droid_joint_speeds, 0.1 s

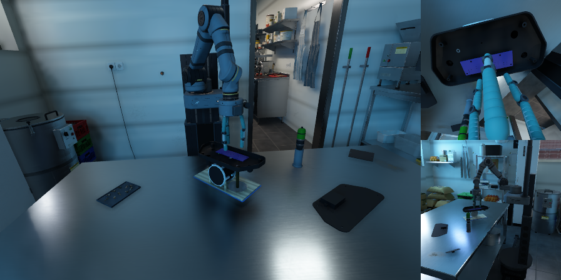R joints 9 -38 32 125 -6 25 38, 486 122 162, 1 1 -100, -27 -96 -1, 71. Torso joints 817. Base. Camera 1293 7 512, -93 3 -37, 5 100 -5

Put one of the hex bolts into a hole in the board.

[0.00, 0.00, 0.00, 0.00, 0.00, 0.00, 0.00, 0.45, 0.000, 0.000, 0.000, 0.00]
